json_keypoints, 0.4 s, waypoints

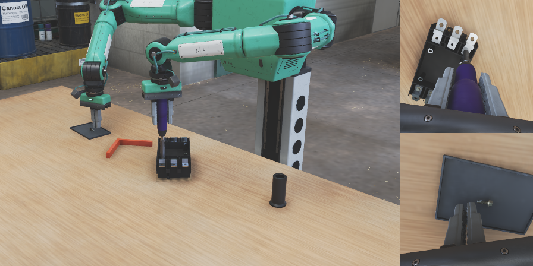R 526 -402 795, 0 0 -100, 29 -96 0, 4. L 615 62 955, 0 1 -100, 87 -50 0, 35. Camera 1588 1117 1479, -68 -63 -37, -68 73 1
{"right": {"points": [526.7, -402.3, 914.7, 522.9, -390.6, 794.8, 529.9, -413.3, 794.7]}, "left": {"points": [615.1, 61.0, 1075.2, 639.0, 48.0, 955.2, 591.8, 75.3, 955.2]}}

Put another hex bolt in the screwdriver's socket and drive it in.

{"right": {"points": [529.8, -395.1, 927.9, 526.3, -382.8, 808.2, 531.6, -402.4, 807.7]}, "left": {"points": [615.3, 61.0, 1073.7, 624.4, 56.5, 953.7, 606.7, 66.7, 953.8]}}
